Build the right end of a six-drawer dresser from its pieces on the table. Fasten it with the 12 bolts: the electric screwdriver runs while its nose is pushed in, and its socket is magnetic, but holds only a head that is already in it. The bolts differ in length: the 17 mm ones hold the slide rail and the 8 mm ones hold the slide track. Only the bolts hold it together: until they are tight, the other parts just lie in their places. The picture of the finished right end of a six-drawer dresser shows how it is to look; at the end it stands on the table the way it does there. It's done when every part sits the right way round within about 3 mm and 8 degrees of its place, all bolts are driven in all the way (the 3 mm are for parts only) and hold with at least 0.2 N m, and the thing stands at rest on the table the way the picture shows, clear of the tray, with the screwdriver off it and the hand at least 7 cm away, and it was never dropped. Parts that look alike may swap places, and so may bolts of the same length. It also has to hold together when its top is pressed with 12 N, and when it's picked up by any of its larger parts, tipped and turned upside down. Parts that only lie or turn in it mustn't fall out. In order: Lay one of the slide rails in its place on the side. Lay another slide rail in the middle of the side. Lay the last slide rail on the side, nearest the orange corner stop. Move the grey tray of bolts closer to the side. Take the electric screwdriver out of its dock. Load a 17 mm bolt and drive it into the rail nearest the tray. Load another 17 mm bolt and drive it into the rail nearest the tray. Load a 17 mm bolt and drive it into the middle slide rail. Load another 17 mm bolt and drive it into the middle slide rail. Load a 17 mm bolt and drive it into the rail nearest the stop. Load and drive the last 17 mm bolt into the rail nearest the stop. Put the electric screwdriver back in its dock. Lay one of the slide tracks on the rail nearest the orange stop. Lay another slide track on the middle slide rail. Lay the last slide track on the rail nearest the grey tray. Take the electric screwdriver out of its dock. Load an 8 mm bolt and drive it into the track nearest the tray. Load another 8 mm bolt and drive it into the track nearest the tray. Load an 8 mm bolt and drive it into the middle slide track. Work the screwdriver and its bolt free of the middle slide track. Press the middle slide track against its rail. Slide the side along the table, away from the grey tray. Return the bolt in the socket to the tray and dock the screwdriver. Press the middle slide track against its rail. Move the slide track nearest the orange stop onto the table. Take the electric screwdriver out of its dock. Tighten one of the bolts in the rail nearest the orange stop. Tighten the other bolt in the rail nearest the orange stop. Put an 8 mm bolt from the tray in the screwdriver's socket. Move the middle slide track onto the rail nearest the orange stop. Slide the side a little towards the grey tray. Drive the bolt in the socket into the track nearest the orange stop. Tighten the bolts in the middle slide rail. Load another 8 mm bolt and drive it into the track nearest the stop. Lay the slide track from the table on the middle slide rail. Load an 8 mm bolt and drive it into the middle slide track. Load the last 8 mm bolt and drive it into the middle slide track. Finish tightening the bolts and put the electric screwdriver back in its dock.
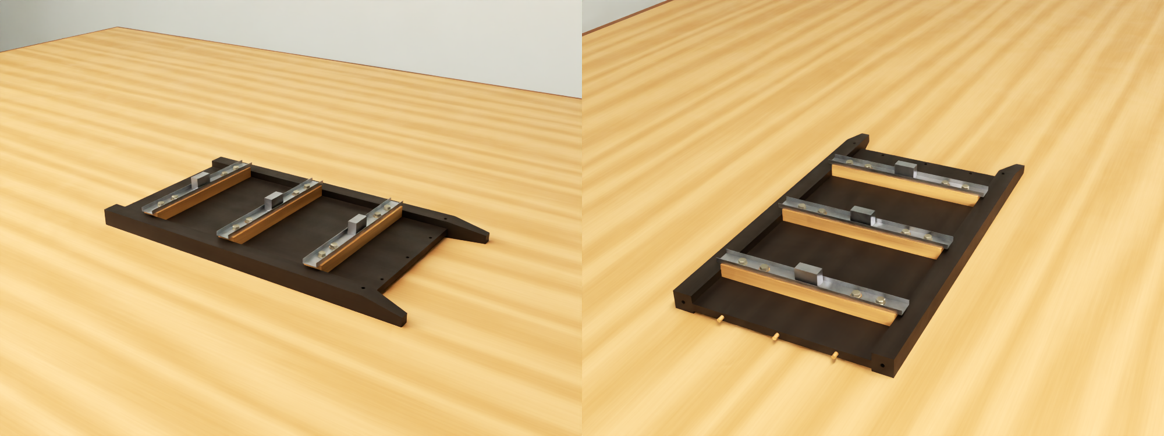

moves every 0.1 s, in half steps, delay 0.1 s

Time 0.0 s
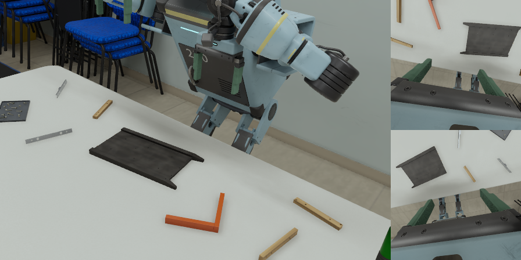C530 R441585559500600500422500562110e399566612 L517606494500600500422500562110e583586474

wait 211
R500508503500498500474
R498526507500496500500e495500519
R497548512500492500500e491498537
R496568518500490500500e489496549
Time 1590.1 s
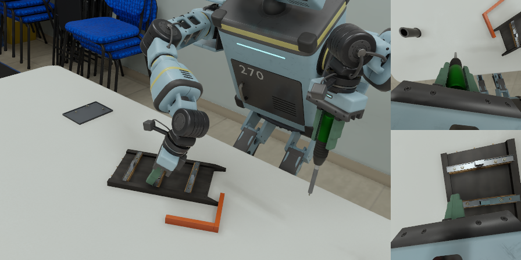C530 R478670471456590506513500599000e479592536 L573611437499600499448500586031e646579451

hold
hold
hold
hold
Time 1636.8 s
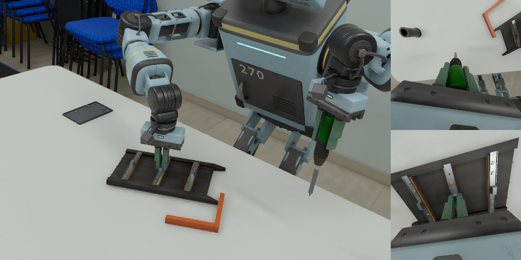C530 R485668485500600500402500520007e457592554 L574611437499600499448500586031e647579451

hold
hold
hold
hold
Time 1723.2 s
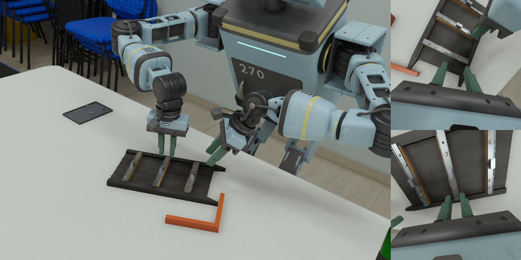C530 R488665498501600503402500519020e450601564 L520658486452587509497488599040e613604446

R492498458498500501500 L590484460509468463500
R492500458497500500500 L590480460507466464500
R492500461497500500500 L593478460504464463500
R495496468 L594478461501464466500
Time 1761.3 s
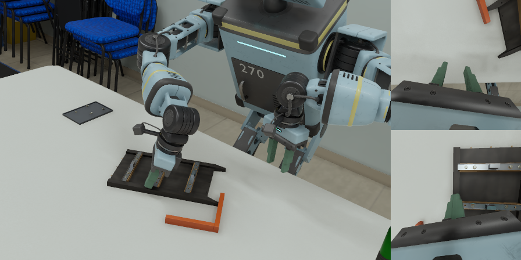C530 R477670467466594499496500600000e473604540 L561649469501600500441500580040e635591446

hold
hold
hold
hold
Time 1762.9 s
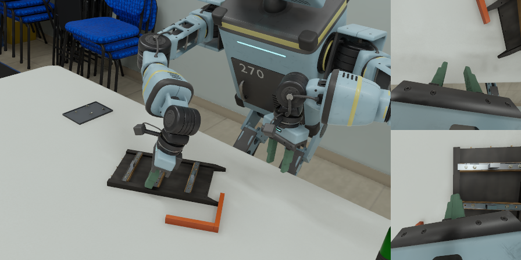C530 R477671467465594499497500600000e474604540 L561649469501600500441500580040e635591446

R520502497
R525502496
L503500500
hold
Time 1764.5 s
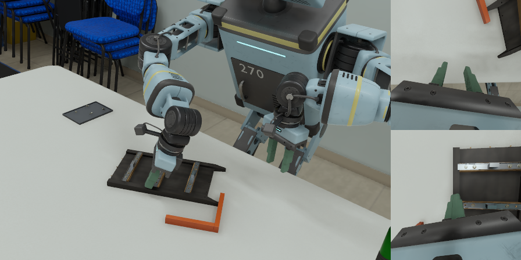C530 R478670467464593500497499600000e475604539 L561649469501600500441500580040e635591446

hold
hold
hold
hold
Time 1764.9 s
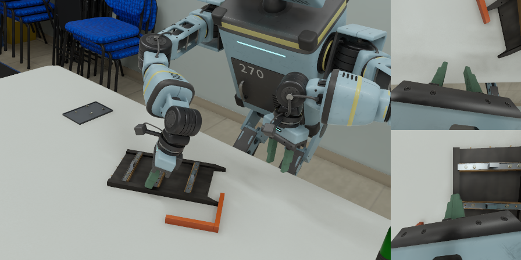C530 R478670467464593500497499600000e475604539 L561649469501600500441500580040e635591446

hold
hold
hold
hold
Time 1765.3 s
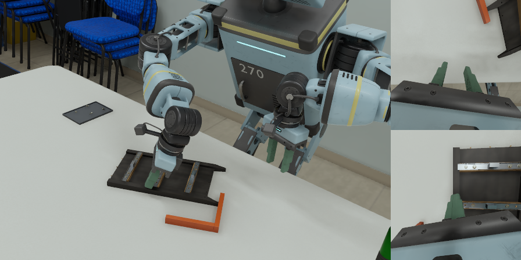C530 R478670467464593500497499600000e475604539 L561649469501600500441500580040e635591446

hold
hold
hold
hold
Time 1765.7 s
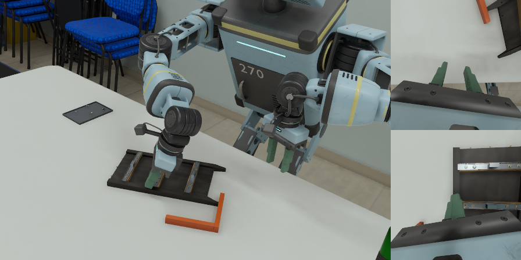C530 R478670467464593500497499600000e475604539 L561649469501600500441500580040e635591446

hold
hold
hold
R528502493
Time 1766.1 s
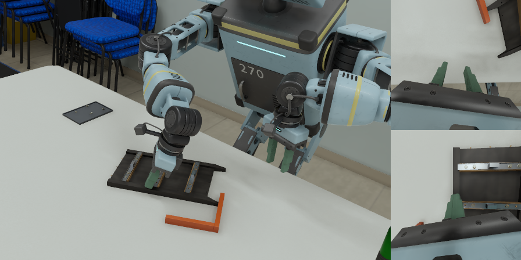C530 R478670467464593500497499600000e475604539 L561649469501600500441500580040e635591446

R531504494
R533504494
R535506496
R536506494
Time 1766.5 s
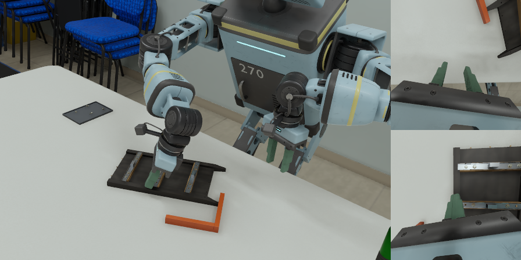C530 R478670467463593500498499600000e475604539 L561649469501600500441500580040e635591446

R539506495
R541508493
R543508494
R546508494
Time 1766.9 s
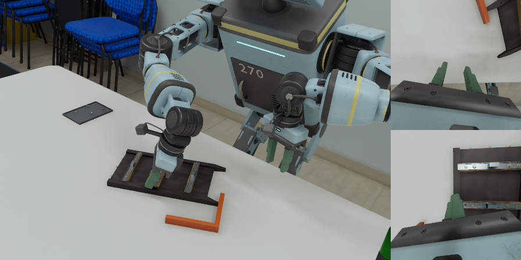C530 R478670467462593500498499600000e475604539 L561649469501600500441500580040e635591446

R546506494
hold
hold
hold
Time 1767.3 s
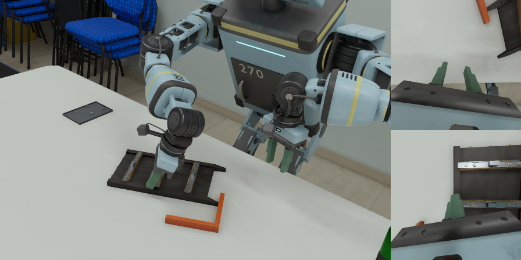C530 R478671467462592500498499600000e476604538 L561649469501600500441500580040e635591446

hold
hold
hold
hold
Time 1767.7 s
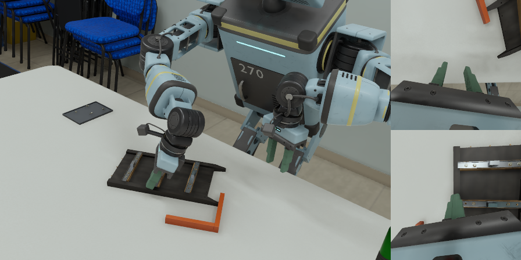C530 R478671467462592500498499600000e476604538 L561649469501600500441500580040e635591446

hold
hold
hold
hold
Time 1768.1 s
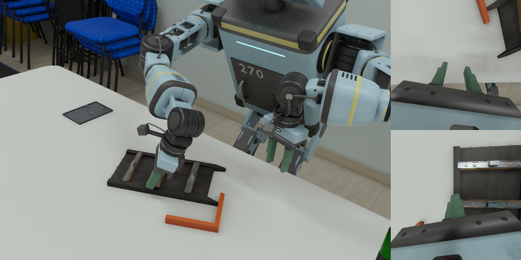C530 R478671467462592500498499600000e476604538 L561649469501600500441500580040e635591446

hold
hold
hold
hold
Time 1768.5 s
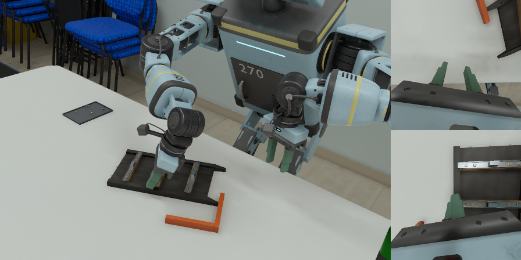C530 R478671467462592500498499600000e476604538 L561649469501600500441500580040e635591446

hold
hold
hold
hold
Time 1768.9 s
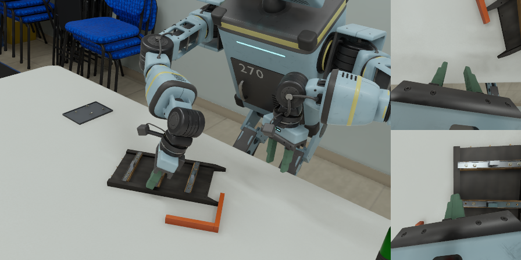C530 R478671467462592500498499600000e476604538 L561649469501600500441500580040e635591446

hold
hold
hold
hold
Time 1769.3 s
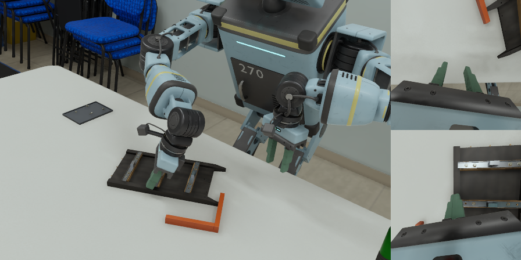C530 R478671467462592500498499600000e476604538 L561649469501600500441500580040e635591446

hold
hold
hold
hold
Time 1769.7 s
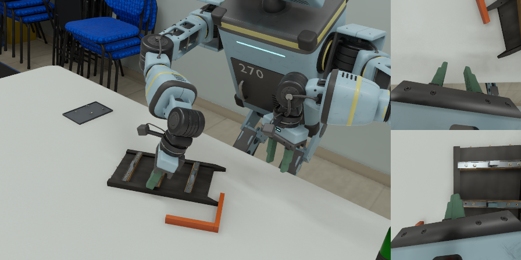C530 R478671467462592500498499600000e476604538 L561649469501600500441500580040e635591446

hold
hold
hold
hold
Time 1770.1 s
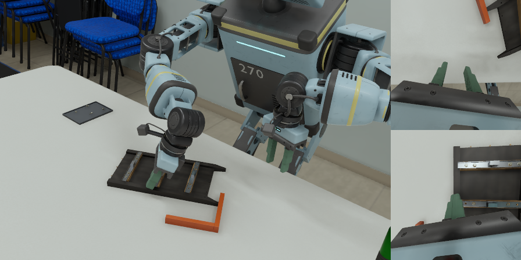C530 R478671467462592500498499600000e476604538 L561649469501600500441500580040e635591446

hold
hold
hold
hold
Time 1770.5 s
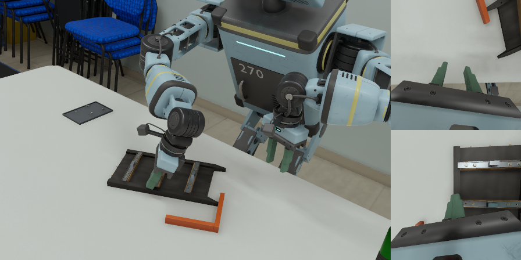C530 R478671467462592500498499600000e476604538 L561649469501600500441500580040e635591446

hold
hold
hold
hold
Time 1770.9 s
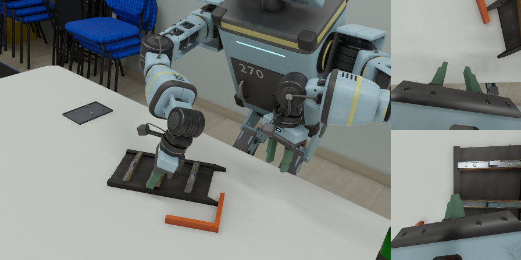C530 R478671467462592500498499600000e476604538 L561649469501600500441500580040e635591446

hold
hold
hold
hold
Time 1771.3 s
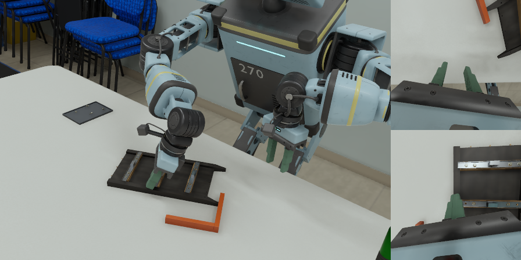C530 R478671467462592500498499600000e476604538 L561649469501600500441500580040e635591446

hold
hold
hold
hold
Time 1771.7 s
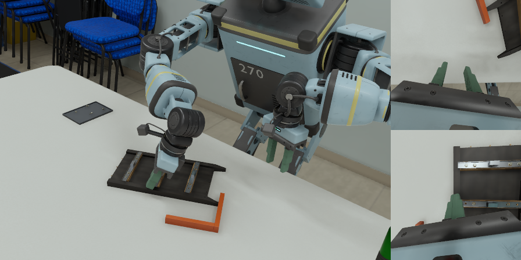C530 R478671467462592500498499600000e476604538 L561649469501600500441500580040e635591446

hold
hold
hold
hold
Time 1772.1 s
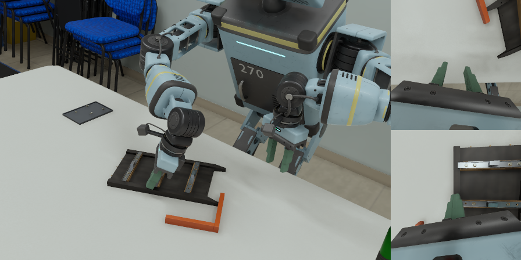C530 R478671467462592500498499600000e476604538 L561649469501600500441500580040e635591446

hold
hold
hold
hold
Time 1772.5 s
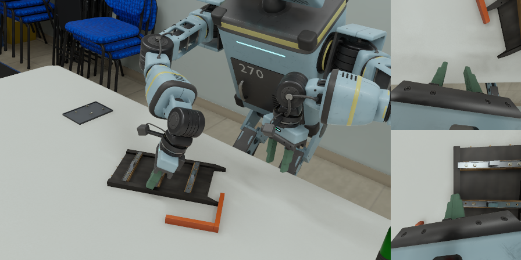C530 R478671467462592500498499600000e476604538 L561649469501600500441500580040e635591446

hold
hold
hold
hold
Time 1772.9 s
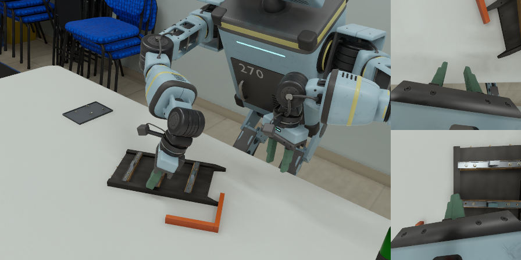C530 R478671467462592500498499600000e476604538 L561649469501600500441500580040e635591446

hold
hold
hold
hold
